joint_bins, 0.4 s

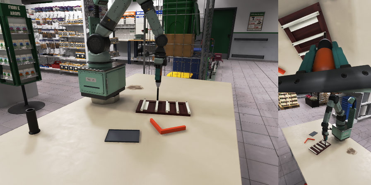R joints -14 29 3 126 -1 28 12, 350 82 179, -5 0 -100, -12 99 1, 36. Camera 700 -980 450, -39 86 -32, 91 41 0

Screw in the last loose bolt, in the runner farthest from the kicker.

182 139 157 110 152 154 79 4
